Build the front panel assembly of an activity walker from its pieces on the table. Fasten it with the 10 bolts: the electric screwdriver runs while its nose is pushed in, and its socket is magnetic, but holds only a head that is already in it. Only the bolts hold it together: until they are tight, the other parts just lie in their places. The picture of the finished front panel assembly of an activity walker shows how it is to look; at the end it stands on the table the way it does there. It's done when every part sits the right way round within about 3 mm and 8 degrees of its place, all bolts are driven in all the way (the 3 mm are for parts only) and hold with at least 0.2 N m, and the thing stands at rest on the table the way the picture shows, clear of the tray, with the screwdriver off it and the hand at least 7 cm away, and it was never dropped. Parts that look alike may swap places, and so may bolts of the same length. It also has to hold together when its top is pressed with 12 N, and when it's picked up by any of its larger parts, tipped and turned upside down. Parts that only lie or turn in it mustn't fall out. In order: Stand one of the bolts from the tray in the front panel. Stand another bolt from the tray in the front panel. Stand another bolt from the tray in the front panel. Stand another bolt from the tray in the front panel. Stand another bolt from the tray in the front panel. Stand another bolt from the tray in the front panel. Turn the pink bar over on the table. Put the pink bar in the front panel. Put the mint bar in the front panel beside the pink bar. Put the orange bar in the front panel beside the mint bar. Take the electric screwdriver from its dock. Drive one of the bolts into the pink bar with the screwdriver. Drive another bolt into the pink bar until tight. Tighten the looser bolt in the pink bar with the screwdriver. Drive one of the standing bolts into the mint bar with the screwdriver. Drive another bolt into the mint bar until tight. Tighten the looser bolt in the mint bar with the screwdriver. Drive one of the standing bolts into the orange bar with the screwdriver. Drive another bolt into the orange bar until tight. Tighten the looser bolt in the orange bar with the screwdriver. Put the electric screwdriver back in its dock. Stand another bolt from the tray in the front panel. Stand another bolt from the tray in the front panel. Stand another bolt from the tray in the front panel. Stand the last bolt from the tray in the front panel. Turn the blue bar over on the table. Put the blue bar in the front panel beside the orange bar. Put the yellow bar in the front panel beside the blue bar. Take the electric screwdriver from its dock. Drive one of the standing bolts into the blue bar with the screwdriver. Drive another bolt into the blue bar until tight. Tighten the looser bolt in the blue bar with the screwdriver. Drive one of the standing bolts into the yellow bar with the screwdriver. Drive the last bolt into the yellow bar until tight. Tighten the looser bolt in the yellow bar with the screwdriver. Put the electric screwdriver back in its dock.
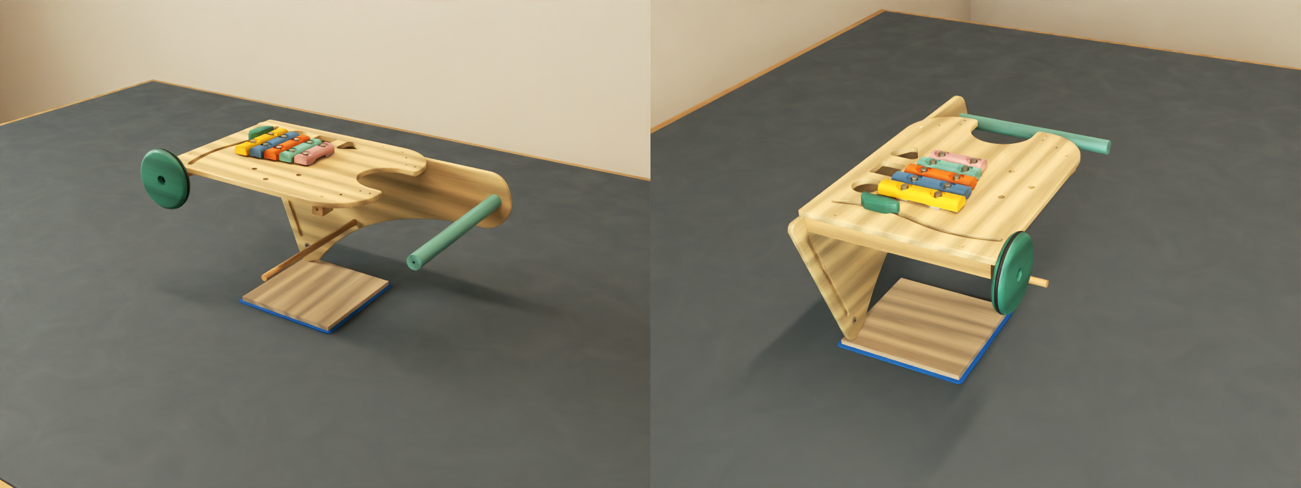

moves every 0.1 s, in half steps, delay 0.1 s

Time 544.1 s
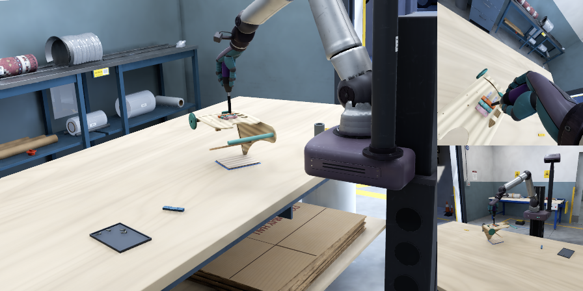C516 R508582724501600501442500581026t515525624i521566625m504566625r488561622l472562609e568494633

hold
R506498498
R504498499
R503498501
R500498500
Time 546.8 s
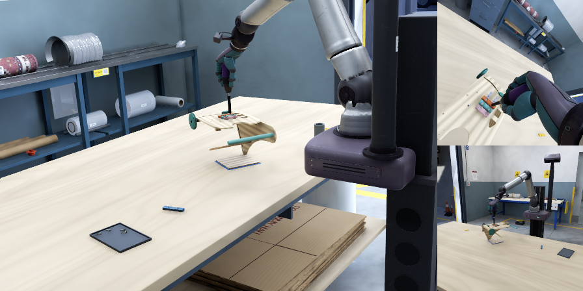C516 R508583724501600501442500581026t515525624i521566625m504566625r488561622l472562609e567495633

hold
R503506498
hold
R503506498
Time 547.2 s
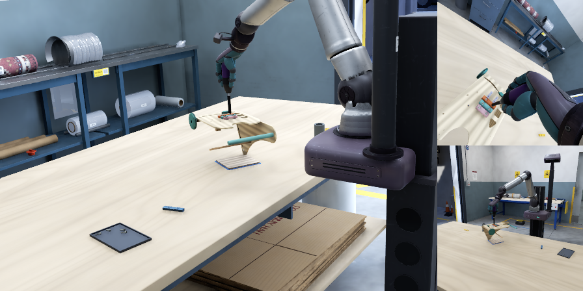C516 R508583724501600501442500581026t515525624i521566625m504566625r488561622l472562609e567495633

hold
hold
hold
R503506498
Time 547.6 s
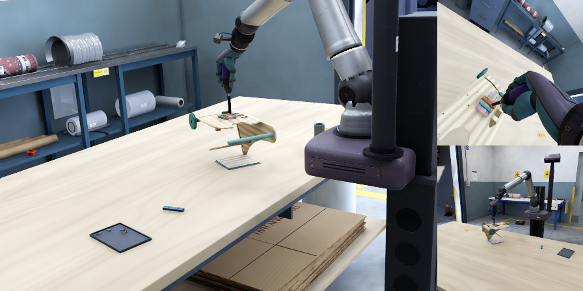C516 R508583724501600501442500581026t515525624i521566625m504566625r488561622l472562609e567495633

hold
R502506499t502534487
R502506499
hold
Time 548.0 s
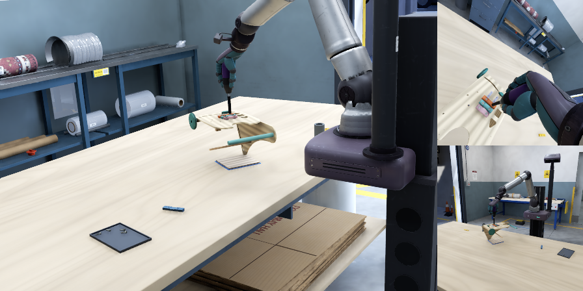C516 R508583724501600501442500581026t514525624i521566625m504566625r488561622l472562609e567495633

Rt503534487
R502506499
R502508499
hold
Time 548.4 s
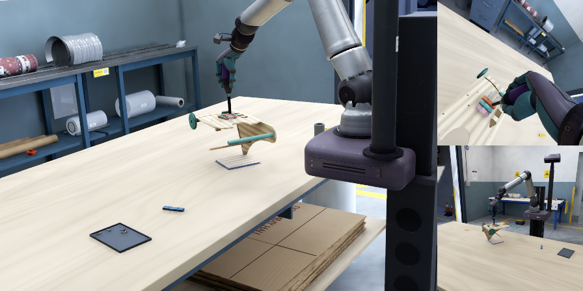C516 R508583724501600501442500581026t514525624i521566625m504566625r488561622l472562609e567495633

hold
hold
hold
hold
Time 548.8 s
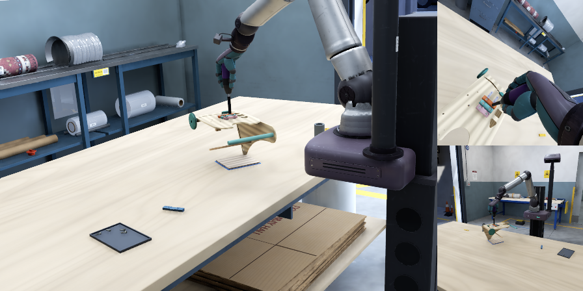C516 R508584724501600501442500581026t514525624i521566625m504566625r488561622l472562609e567495634

hold
hold
hold
hold
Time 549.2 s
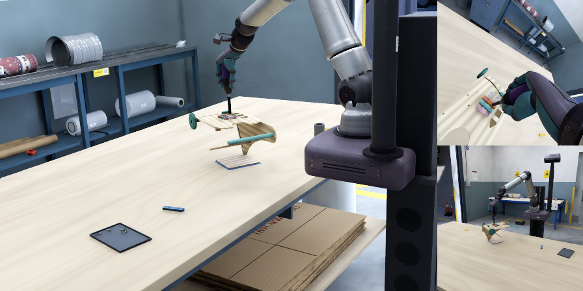C516 R508584724502600501442500581026t514525624i521566625m504566625r488561622l472562609e567495634

hold
hold
hold
Rt504534487
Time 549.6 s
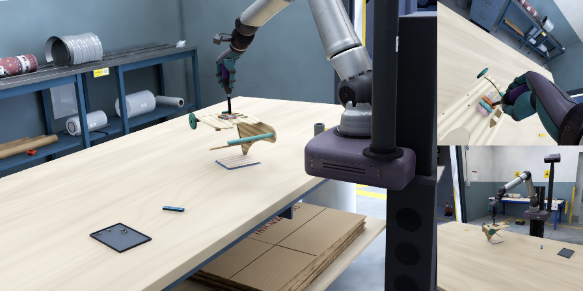C516 R508584724502600501442500581026t514525624i521566625m504566625r488561622l472562609e567495634

R503506498
hold
R502506499
hold
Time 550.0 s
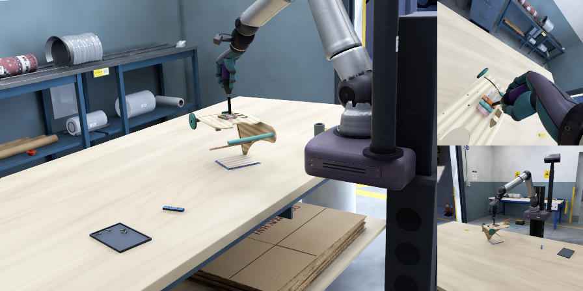C516 R508584724501600501442500581026t515525624i521566625m504566625r488561622l472562609e567495634

R502506499
hold
hold
hold
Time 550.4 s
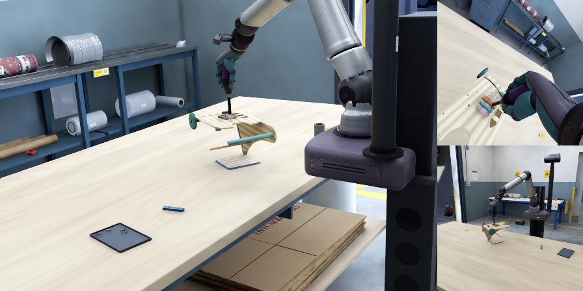C516 R508584724502600501442500581026t515525624i521566625m504566625r488561622l472562609e567495634

R502506499
hold
hold
R502506499
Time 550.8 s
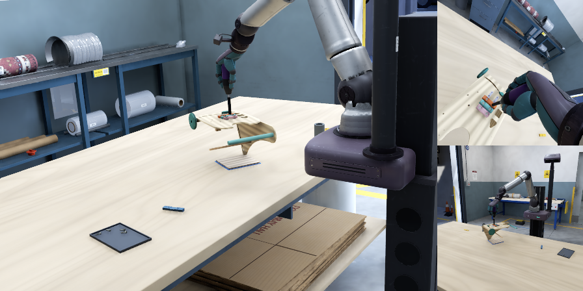C516 R508584724502600501442500581026t515525624i521566625m504566625r488561622l472562609e567495634

hold
R502506499
hold
hold
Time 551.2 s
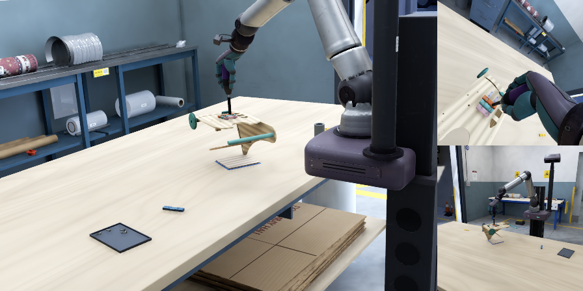C516 R508584724502600501442500581026t515525624i521566625m504566625r488561622l472562609e567495634

R502506499
hold
hold
Rt514535487i499483494m501487495
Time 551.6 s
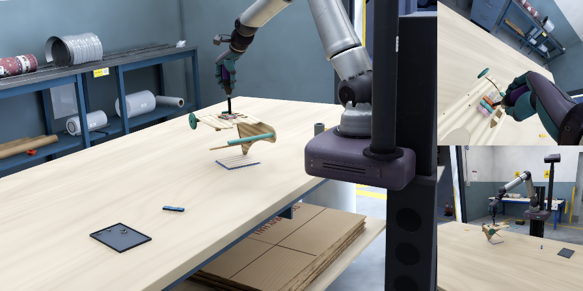C516 R507584723501600501441500581025t505525623i521563625m504567625r488561622l472562609e567495634

Rt517536486i499485494m500487495
Rt511536486i499483494
Ri499481493m500489496
Rt505535486
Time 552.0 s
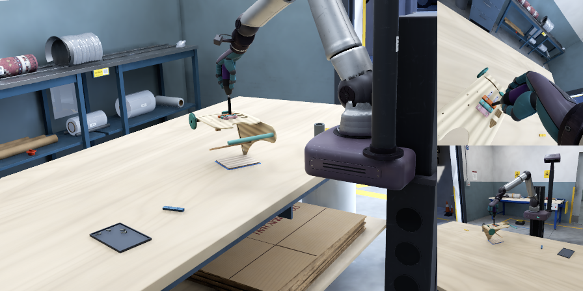C516 R508584724502600501442500581026t515525624i521566625m503566625r488561622l472562609e567495634

hold
hold
hold
hold
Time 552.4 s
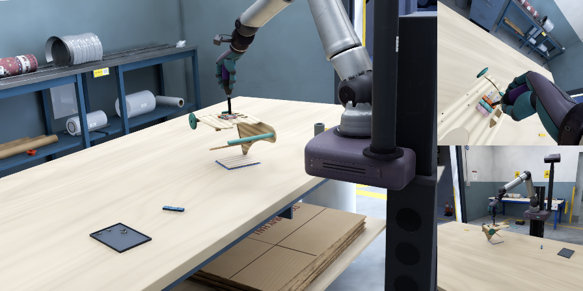C516 R508584724502600501442500581026t515525624i522565625m503566625r488561622l472562609e567495634

hold
R502500499
R502494499501500502500
R502492499
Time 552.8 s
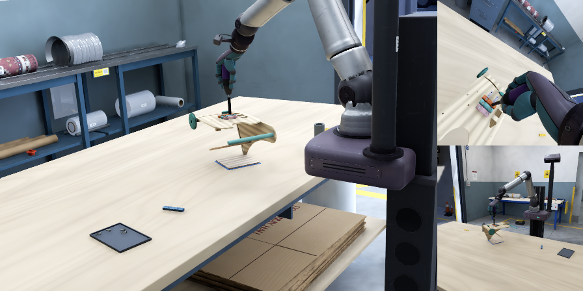C516 R508584724502600501442500581026t515525624i522565625m503566625r488561622l472562609e567495634

R501492497501498502500
R501494497500494500500
R501494497501488502500
R502492499501486502500
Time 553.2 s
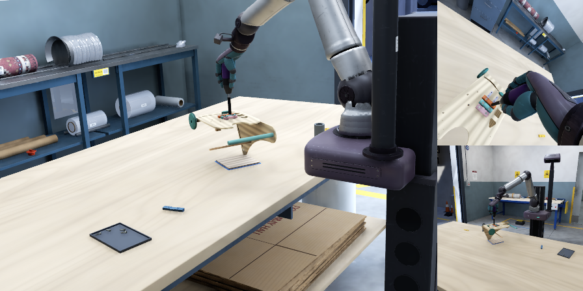C516 R508583724502600501440500580026t515525624i522565625m503566625r488561622l472562609e568495633

hold
R502492499498504501500
R501492497498518501500
R501492497501518502500
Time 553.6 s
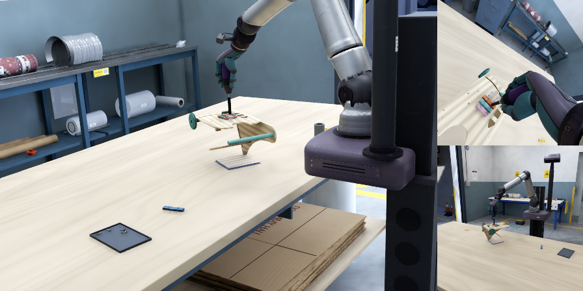C516 R508583724501600501438500578026t516525624i522565625m503566625r488561622l472562609e570495635

R501494497501508502500
hold
R503496501500496500500m501490496
hold
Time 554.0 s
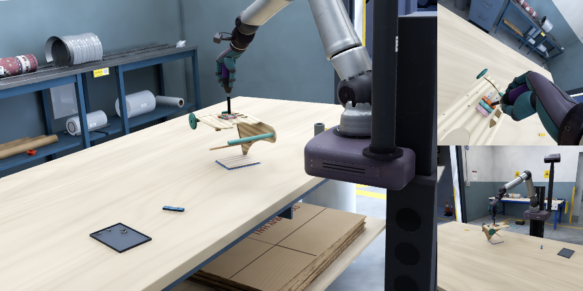C516 R508583724501600501442499581026t516525624i522565625m503566625r488561622l472562609e568494633

hold
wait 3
R499494498
R491482494
R479474490
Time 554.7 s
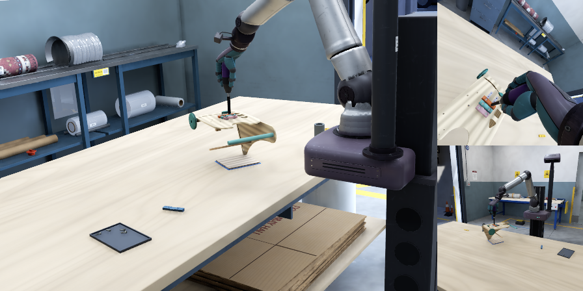C516 R508583724501600501441500581026t516525624i522565625m504566625r488561622l472562609e568494633

R468478485
R467488483501500497500t504535486
R476496489
R488498493
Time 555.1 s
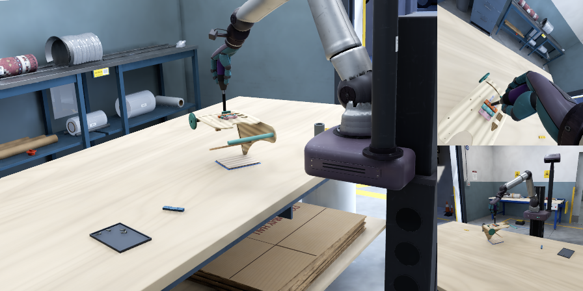C516 R503580722501600501441500581026t516525624i522565625m504566625r488561622l472562609e566494631

hold
hold
R502496499
hold
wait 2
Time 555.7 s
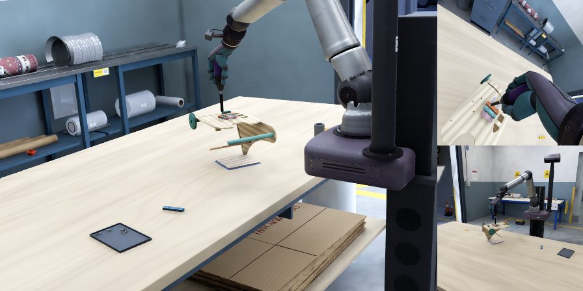C516 R501580721502600502441500581026t516525624i522565625m504566625r488561622l472562609e565495631

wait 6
R502500499
R502506499t503535486
R501510497
R503510498
R503508498
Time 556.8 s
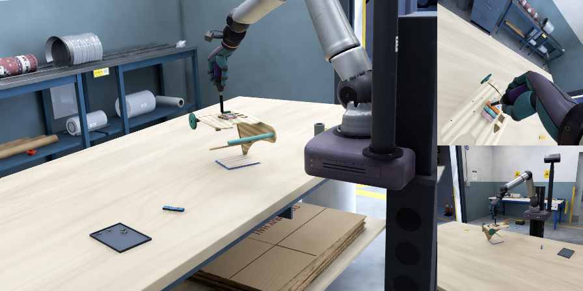C516 R501581721502600501441500581026t515525624i522565625m504566625r488561622l472562609e564495631

R502506499
R502504499
R502504499i498480492
R502504499
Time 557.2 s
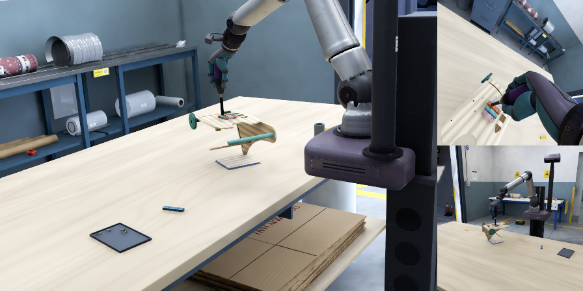C516 R501583721502600502441500581026t515525624i522565625m504566625r488561622l472562609e564495632

R502506499t504535486
R502508499i499480493
hold
R503508498
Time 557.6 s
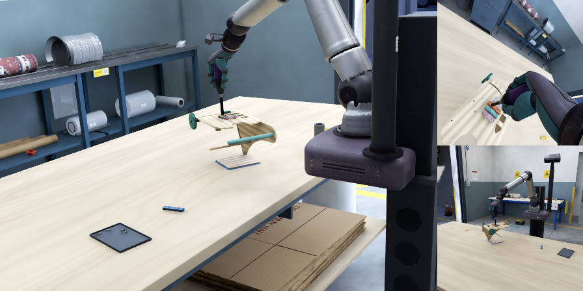C516 R501583721502600502441500581026t515525624i521566625m504566625r488561622l472562609e564495632

R503510498
hold
R502510499
R502510499m501490496
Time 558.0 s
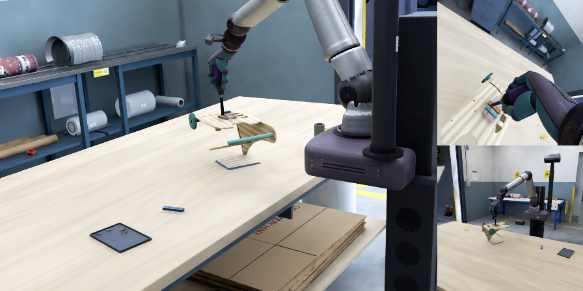C516 R501583721502600501441500581026t515525624i521565625m504566625r488561622l472562609e564495632

R503510501
hold
hold
R503508498
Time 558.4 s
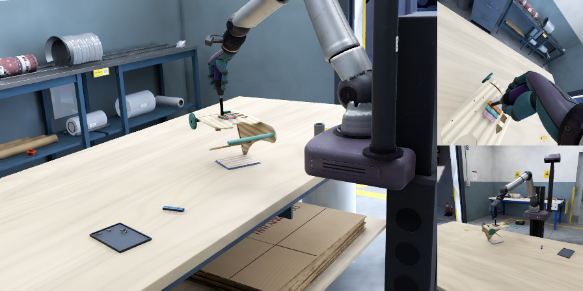C516 R501584721502600501441500581026t515525624i521566625m504566625r488561622l472562609e564495632

hold
hold
hold
R504508499
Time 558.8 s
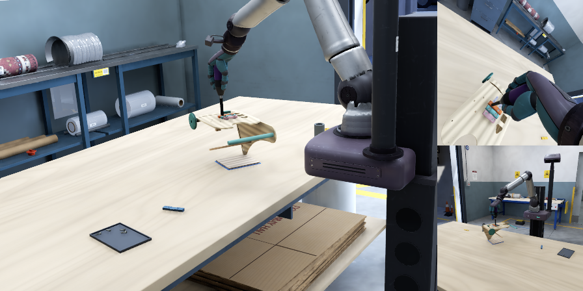C516 R501584721502600502441500581026t515525624i521566625m504566625r488561622l472562609e564495632

hold
hold
R503508498
hold
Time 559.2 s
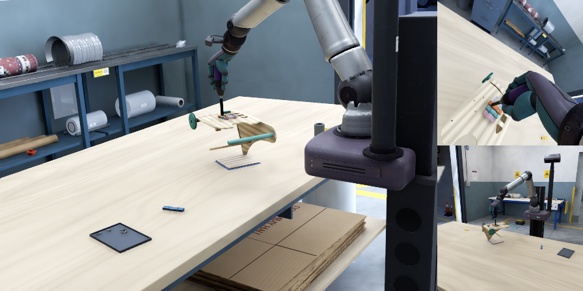C516 R501584721502600502441500581026t515525624i521566625m504566625r488561622l472562609e564495632

hold
R502508499
Rt507535487m501489496
R506508501500502500500t515535487m500487496
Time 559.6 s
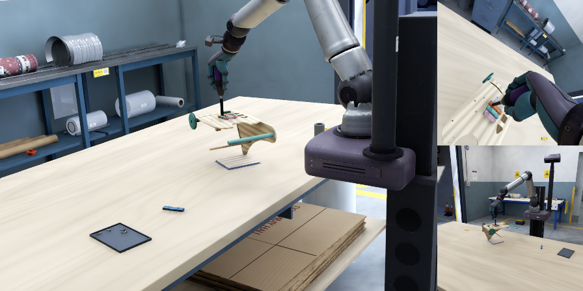C516 R501584721502600502441500580025t506525623i522563625m505567625r488561622l472562609e564496633

Rt518536487i498484494
Rt511537486i498482493m500489496
Rt507536486
Rt504536486
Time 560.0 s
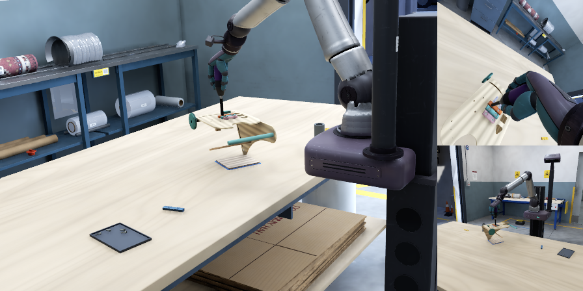C516 R501584721502600502441500581026t518525624i520566625m504565625r488561622l472562609e564496632

Rt503535486m501491496
hold
hold
hold
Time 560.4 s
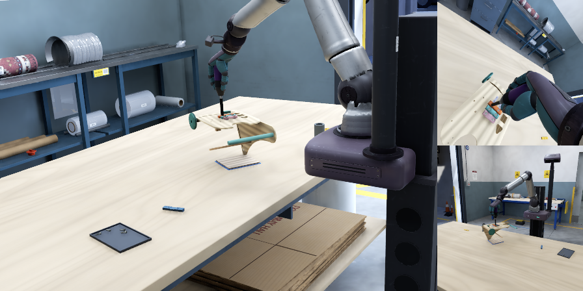C516 R501584721502600502441500581026t517525624i520566625m504565625r488561622l472562609e564496632

Rt502535486
hold
hold
hold
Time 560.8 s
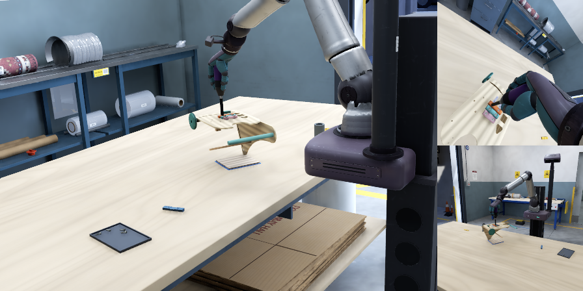C516 R501584721502600502442500581026t517525624i520566625m504565625r488561622l472562609e564496632

R503506498t502535486
R503500498
R503494498
R502492499
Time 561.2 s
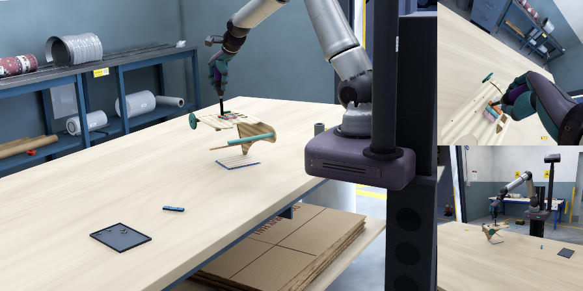C516 R501584721502600502442500581026t516525624i520566625m504565625r488561622l472562609e564495632

R502494499
R502494499500494500500t502535486
R503492498500488500500
R504492499501486502500
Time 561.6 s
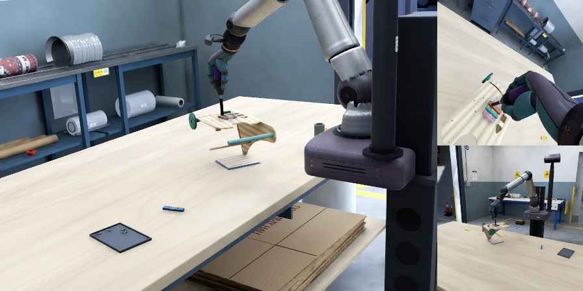C516 R501584721502600501441500581026t516525624i520566625m504566625r488561622l472562609e564495632

hold
R502492499500508500500
R500492500500520500500t502535486
R499492498500516500500
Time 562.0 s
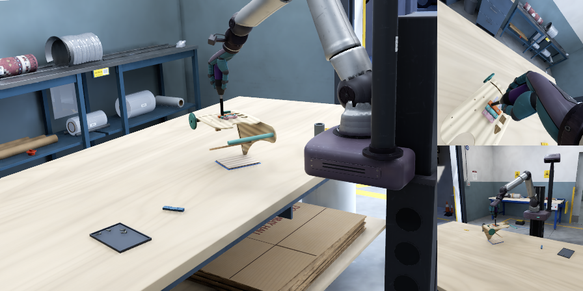C516 R502583721501600501437500578026t516525624i520566625m504566625r488561622l472562609e566495633

R502494499500504500500
hold
Rt502535486
hold
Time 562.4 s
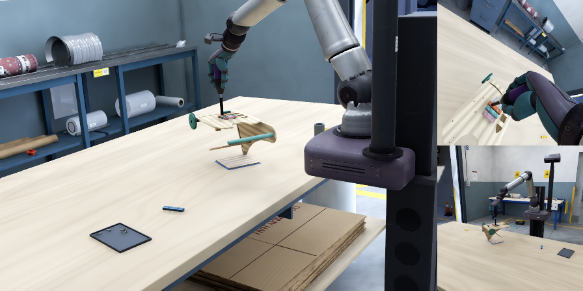C516 R501583721502600501442500581026t516525624i520566625m504566625r488561622l472562609e564495632

hold
hold
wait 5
Rt502534486
hold
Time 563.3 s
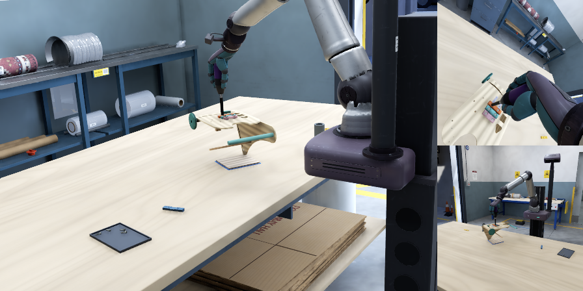C516 R501583721502600501442500581026t515525624i520566625m504566625r488561622l472562609e564495632

hold
hold
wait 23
R508494502
R527486508
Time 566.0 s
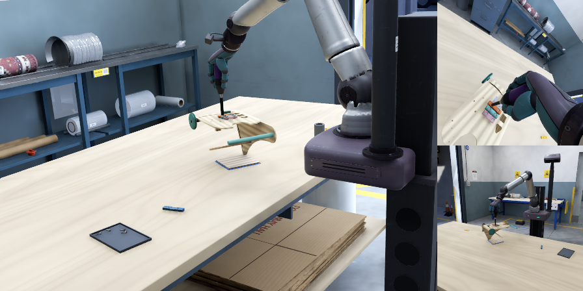C516 R501583721502600501442500581026t515525624i520566625m504566625r488561622l472562609e564495632

R554482517
R584482526500502500500
R605490532500504500500
R615496537
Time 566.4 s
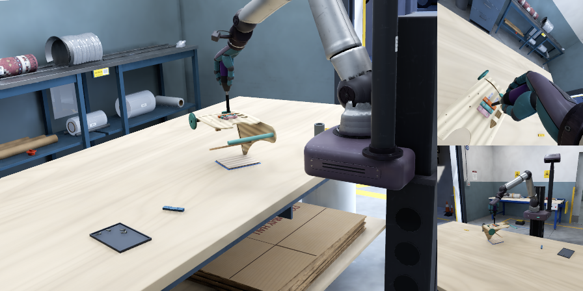C516 R509581723502600501442500581026t515525624i520566625m504566625r488561622l472562609e568494632

R619498539500504500500
R620498541500504500500
R620496541500504500500
R620496541500504500500
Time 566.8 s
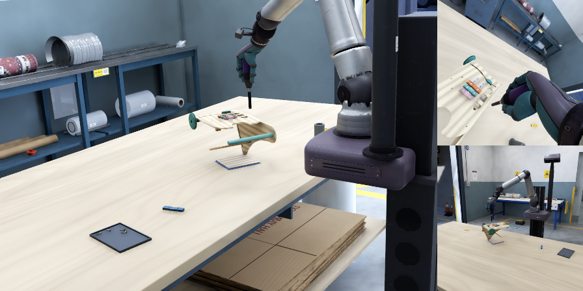C516 R531581731502600501444500583026t514525624i520566625m504566625r488561622l472562609e579492634

R623498541
R623498541500504500500
R622498539500504500500
R620498541
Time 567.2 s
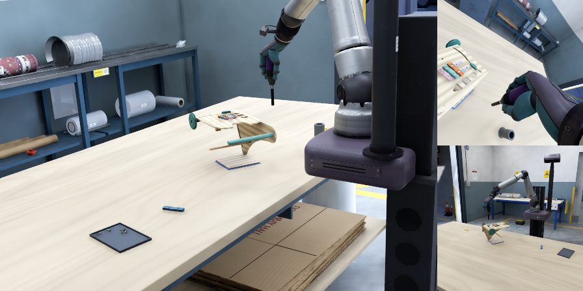C516 R552581738502600501446500584026t514525624i520566625m504566625r488561622l472562609e587493638

R619504539502504499500
R616516538
R612530536500504500500
R600548532500504500500e536526543
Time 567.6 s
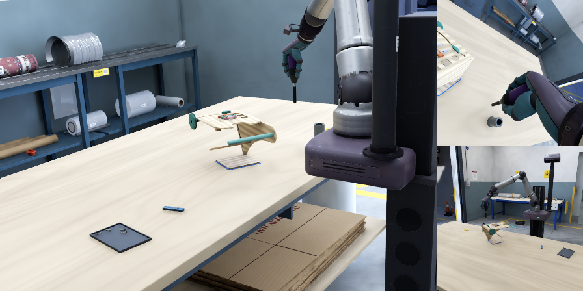C516 R570582745502600501447500585026t514525624i520566625m504566625r488561622l472562609e593494641

R588560528
R572566522502504499500
R554560517
R535550510
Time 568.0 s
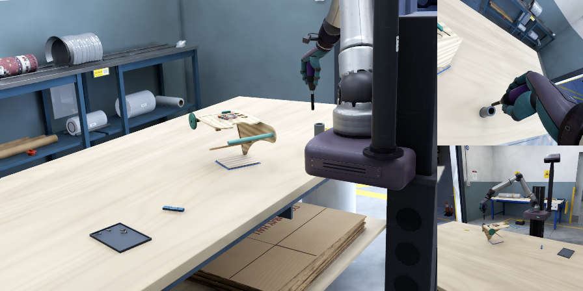C516 R586592750502600501449500586026t514525624i520566625m504566625r488561622l472562609e599499649

R522536505
R512522500
R506510498
hold
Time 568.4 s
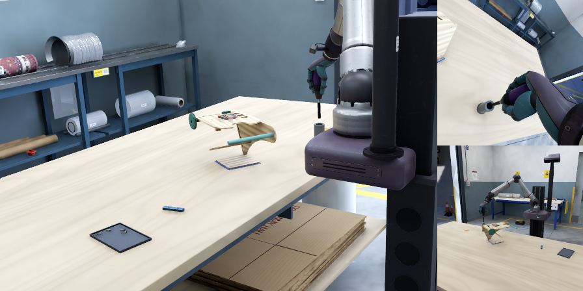C516 R591600752502600501450500586026t514525624i520566625m504566625r488561622l472562609e603503653

hold
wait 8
Ri500480493
hold
R499504496
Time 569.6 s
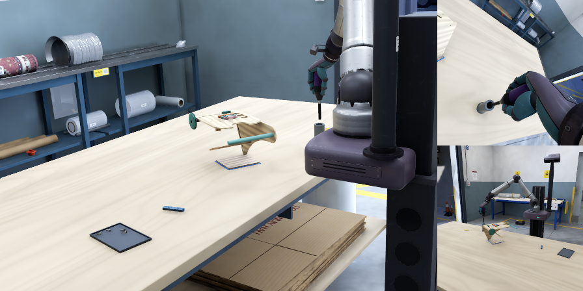C516 R591600752502600502450500586026t514525624i520566625m504566625r488561622l472562609e603503653

R497526495t503534487
R497550495
R498566497498500501500t504534487
R501568497
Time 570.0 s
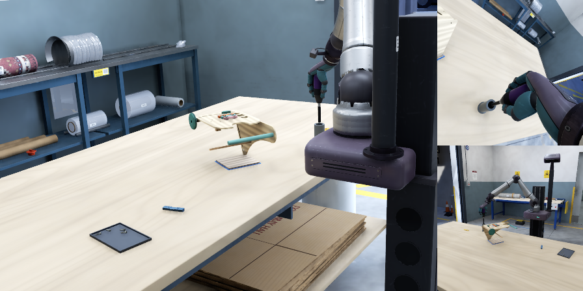C516 R591606752502600502450500587026t514525624i521566625m504566625r488561622l472562609e605505656

R501562497
R501554497
R499542496
R499528496
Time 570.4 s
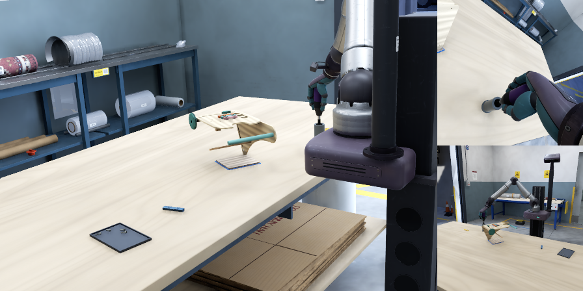C516 R591617752502600501450500586026t515525624i521566625m504566625r488561622l472562609e608510661

R499516496
hold
R502502499
hold
